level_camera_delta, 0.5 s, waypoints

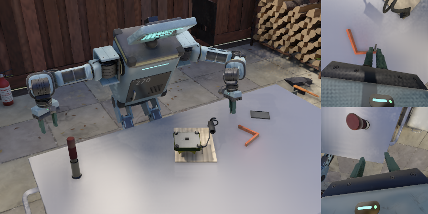R -507 905 1324, 1 100 0, -60 1 -80, 56. L 397 1041 1677, 8 97 -23, -38 24 90, 11. Base. Camera 1170, 0 52 86, 100 0 0

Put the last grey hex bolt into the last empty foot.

R500500500 L380470393497562474489
